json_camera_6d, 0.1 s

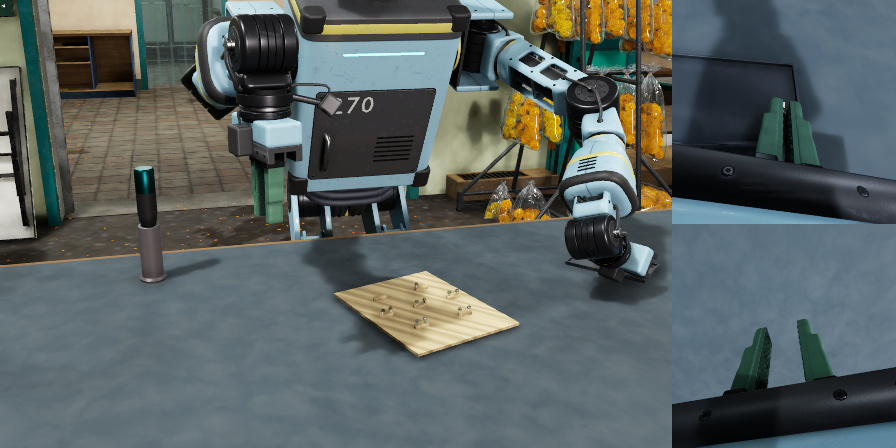R -88 -18 901, 0 95 31, 50 27 -83, 26. L 558 82 1290, 66 29 70, 65 24 -72, 5. Base. Camera 513, 0 -95 -32
{"right": {"position": [-0.088, -0.018, 0.901], "rotation": [0.869, -0.154, 0.471, 0.495, 0.270, -0.826], "gripper": 0.026}, "left": {"position": [0.558, 0.082, 1.290], "rotation": [0.378, -0.925, 0.028, 0.652, 0.244, -0.718], "gripper": 0.005}, "base": [0.000, 0.000, 0.000]}

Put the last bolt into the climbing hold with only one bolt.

{"right": {"position": [-0.087, -0.018, 0.901], "rotation": [0.868, -0.154, 0.471, 0.496, 0.271, -0.825], "gripper": 0.026}, "left": {"position": [0.558, 0.083, 1.291], "rotation": [0.380, -0.925, 0.028, 0.651, 0.245, -0.718], "gripper": 0.004}, "base": [0.000, 0.000, 0.000]}
